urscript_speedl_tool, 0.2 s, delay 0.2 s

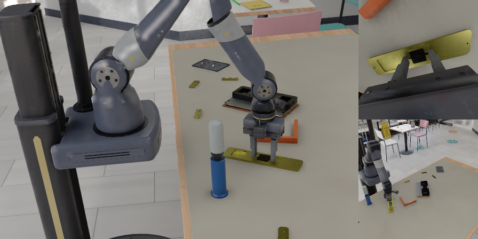R 193 742 1224, 0 100 0, 88 0 -47, 48. Base. Camera 763, -4 44 90, 100 8 0

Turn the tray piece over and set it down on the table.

speedl(in_tool([-0.001, 0.000, 0.002, 0.00, 0.00, 0.00]), a=5)
rq_move(237)
set_base([0.000, 0.000, 0.00])
